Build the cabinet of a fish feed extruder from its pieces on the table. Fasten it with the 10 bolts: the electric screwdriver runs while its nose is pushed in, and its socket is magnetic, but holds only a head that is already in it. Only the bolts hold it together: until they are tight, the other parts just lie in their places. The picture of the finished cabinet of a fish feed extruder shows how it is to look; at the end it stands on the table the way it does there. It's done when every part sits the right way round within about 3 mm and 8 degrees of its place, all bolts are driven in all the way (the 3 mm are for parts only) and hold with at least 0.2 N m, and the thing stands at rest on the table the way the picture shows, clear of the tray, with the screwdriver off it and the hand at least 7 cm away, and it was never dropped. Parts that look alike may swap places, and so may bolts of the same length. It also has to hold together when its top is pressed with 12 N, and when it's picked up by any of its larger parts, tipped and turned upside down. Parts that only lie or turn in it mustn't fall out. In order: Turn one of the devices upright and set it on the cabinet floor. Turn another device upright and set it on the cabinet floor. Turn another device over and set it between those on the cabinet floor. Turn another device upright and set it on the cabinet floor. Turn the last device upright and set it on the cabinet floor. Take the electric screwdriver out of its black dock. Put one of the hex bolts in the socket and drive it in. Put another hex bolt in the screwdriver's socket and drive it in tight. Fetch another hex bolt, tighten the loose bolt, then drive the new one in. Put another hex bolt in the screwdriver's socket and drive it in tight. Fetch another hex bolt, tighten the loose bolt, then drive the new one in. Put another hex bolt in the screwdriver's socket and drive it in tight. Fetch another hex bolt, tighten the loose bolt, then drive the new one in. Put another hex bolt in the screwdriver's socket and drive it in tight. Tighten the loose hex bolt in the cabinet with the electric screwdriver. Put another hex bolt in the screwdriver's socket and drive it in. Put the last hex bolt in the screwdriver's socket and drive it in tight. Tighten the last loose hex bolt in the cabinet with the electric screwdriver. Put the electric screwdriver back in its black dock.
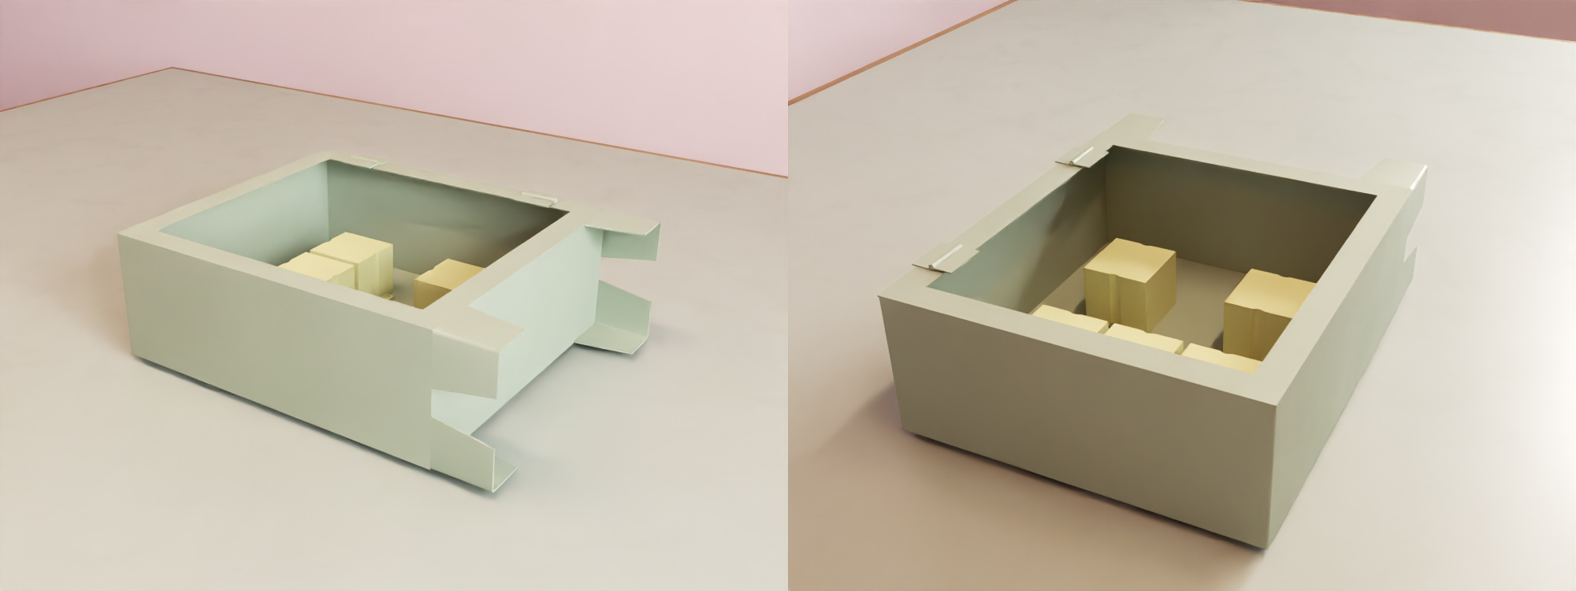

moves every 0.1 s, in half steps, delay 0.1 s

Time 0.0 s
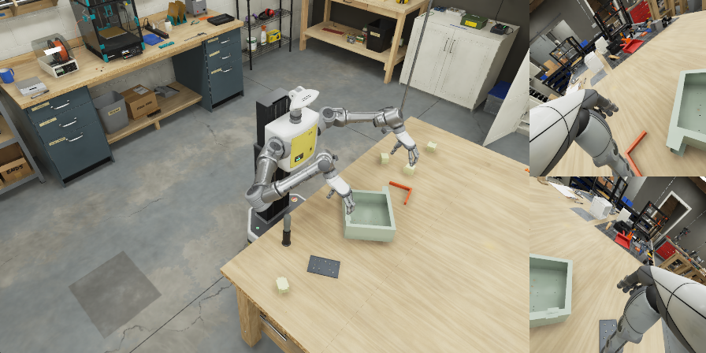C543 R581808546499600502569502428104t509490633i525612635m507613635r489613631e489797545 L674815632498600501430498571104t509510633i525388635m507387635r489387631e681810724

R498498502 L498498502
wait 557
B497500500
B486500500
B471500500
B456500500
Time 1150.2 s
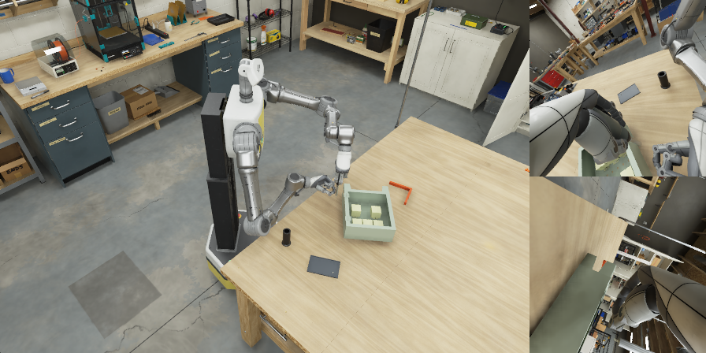C543 R588849605579527445559494581000t519546622i520555623m507548569r489546561e486839540 L585815595502600509515491599021t516469633i527433634m507430634r489454560e580778701

R504496496498500502500t500505498 L564506491t493466486
R510492488494500504500t500505498 L579510487t493466486
R519488475488498509500t500505498 L583514487t493466486
R528482459481498513500t500503499i500497499e544462462 L579518489500500498500t493466486
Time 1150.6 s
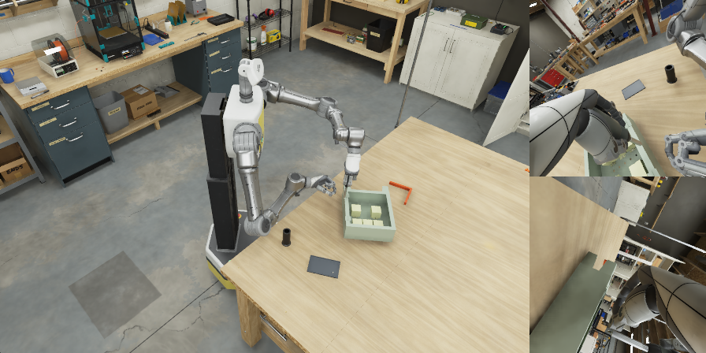C543 R589848604578527444559496581000t519546622i520555623m507548569r489546561e487838539 L598817593502600509515491598021t516469633i527433634m507430634r489454560e580777696

R538478442475496519500t500504498r500500501 L566526493t493466486
R545476428471496525500t500505498i500496498 L550534494t493466486
R547478418467494529500 L532542497t493466486
R548482414465494531500t500504499i500497499 L518548501t493466486
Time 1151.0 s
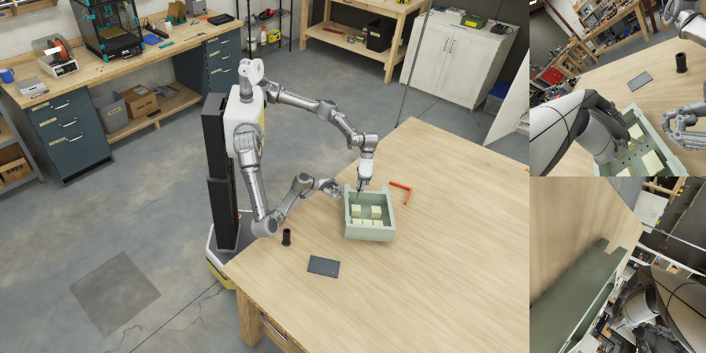C543 R597845592576527442556517581000t519546622i520555623m507548569r489546562e497828529 L613823590501600509515491598021t516469633i527433634m507430634r489454560e578776687

R544484412465494531500t501505498 L506548502t493466486
R538488407467492533500i501496498e548394444 L498544504t493466486
R532490403467492533500t500503498i500498498m500500502r500499501 L494532504t493466486
R528488399467492533500t500501499i500499500m500498504r500498505 L496520504t493466486
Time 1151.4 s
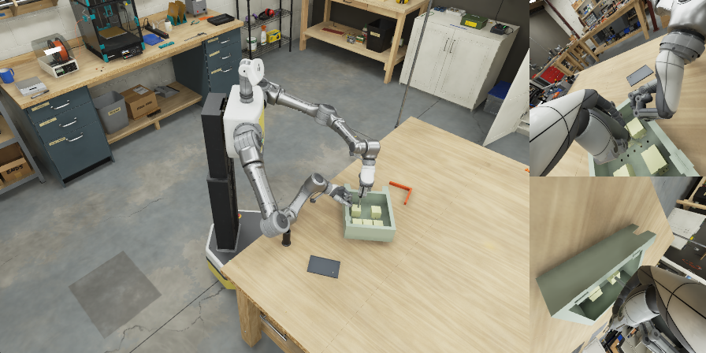C543 R607843573574528438545548575000t519546622i520555623m507548569r489546562e507808517 L615834590502600509515491598021t516469633i527433634m507430634r489454560e576781685

R522490399467492535500t499496500i499505501m499499509r500497507 L498508504t493466486
R518492399468490537500t500498500i500503501m499500505r500498507 Lt493466486
R512498398468490539500t499496500i499504500m500500503r500500505 Lt493466486
R506502398470492541500t500498500i500501500m500500502 Lt493466486
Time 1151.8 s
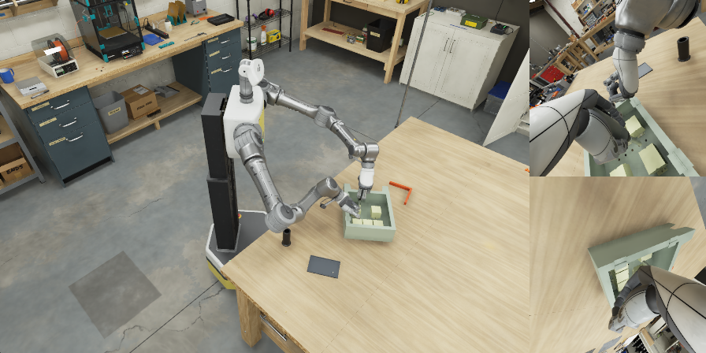C543 R612842552571530436525574563000t518543622i519559624m507547576r489543569e512788509 L615837590502600509515491598021t516469633i527433634m507430634r489454560e576783685

R500508402472492543500t500498500i500502500 Lt493466486
R494512404474492545500t500499500m500500502 L496496502t493466486
R488518405478492547500t500499500m500500502 Lt493466486
R482524405480492551500t500499500 Lt493466486
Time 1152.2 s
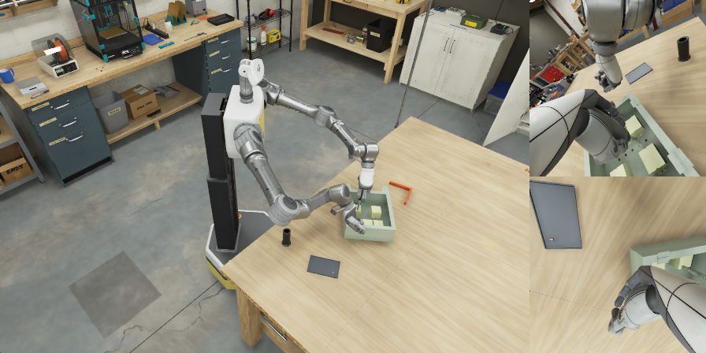C543 R613845531566537434497589546000t518541622i519561624m507547578r489544571e515774507 L615837590502600509515491598021t516469633i527433634m507430634r489454560e576783685

R472526411486492553500 Lt493466486
R463526418490494556500t500499500i500501500 Lt493466486
R453526426498496558500i499501500 Lt493466486
R449526436504498558500t500499500 Lt493466486
